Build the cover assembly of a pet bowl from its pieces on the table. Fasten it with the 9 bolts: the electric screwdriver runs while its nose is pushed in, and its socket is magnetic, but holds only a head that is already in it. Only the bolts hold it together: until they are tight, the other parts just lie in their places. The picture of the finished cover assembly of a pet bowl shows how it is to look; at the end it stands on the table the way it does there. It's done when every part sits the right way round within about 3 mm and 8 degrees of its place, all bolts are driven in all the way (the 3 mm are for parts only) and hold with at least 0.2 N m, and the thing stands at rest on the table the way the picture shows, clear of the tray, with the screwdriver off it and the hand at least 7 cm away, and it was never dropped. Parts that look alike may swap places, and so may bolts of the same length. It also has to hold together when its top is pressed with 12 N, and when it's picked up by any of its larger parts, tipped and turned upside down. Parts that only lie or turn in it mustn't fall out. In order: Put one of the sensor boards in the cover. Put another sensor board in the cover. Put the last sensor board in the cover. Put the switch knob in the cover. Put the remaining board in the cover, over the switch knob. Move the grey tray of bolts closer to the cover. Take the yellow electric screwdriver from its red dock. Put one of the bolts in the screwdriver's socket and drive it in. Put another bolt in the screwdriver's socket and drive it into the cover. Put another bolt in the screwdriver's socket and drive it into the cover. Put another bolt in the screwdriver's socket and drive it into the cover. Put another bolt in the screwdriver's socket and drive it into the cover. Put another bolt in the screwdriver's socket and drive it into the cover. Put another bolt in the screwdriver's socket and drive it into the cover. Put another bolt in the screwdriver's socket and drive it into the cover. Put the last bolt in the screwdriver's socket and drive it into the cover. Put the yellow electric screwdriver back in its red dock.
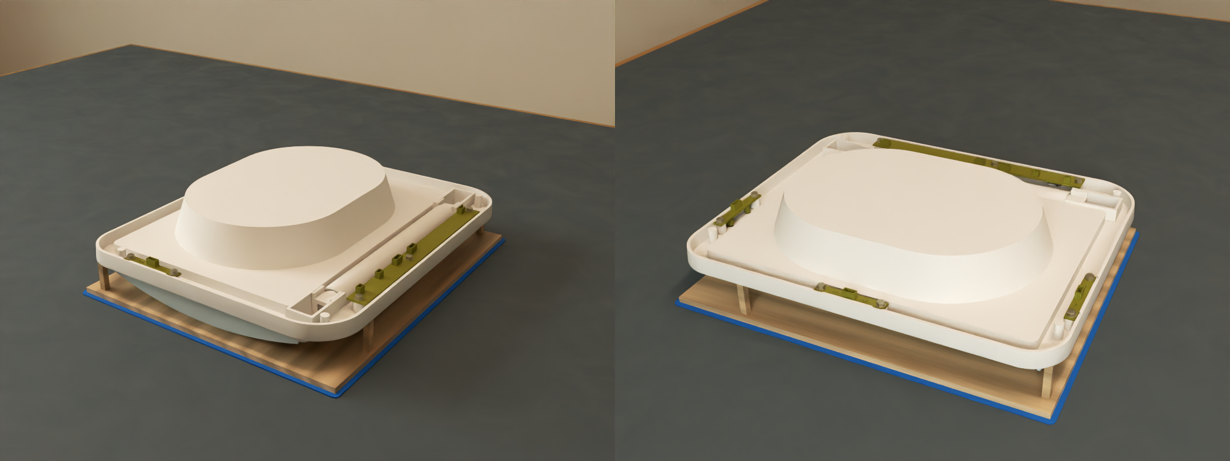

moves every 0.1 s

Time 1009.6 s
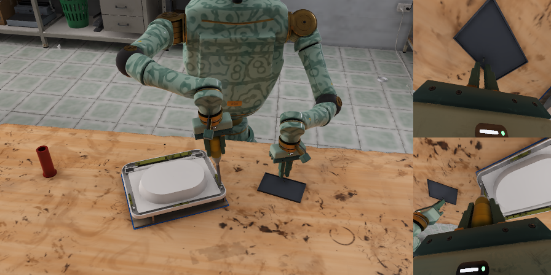C537 R510686480512599504402512487033e445628521 L570727500500600501403501476011e615688554

R505498502499500503500
R505499502499500504500
R505499502498500504500
R505498502498500504500
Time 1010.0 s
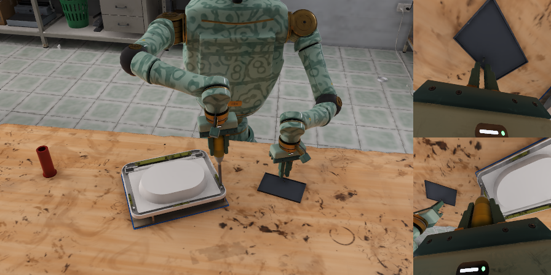C537 R513686481506600502401506486033e449626520 L570727500500600501403501476011e615688554

R505498503499500504500
R505499503499500503500
R504499502499500502500
hold
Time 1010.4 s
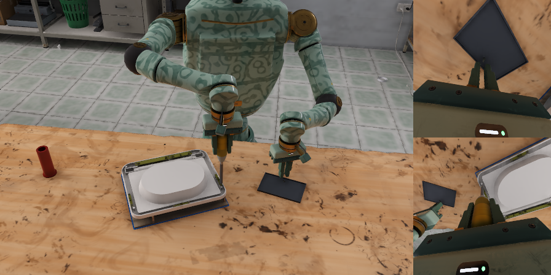C537 R515686482501600500401501486033e452625519 L570727500500600501403501476011e615688554

R500498501500500501500
hold
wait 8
R500499500
R500500500
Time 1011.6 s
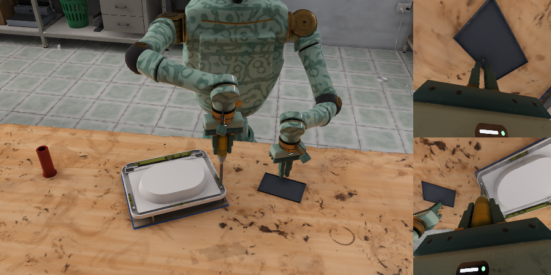C537 R515686482500600500401500487033e453625519 L570727500500600501403501476011e615688554

R500500501
R500500502
R500500502
hold
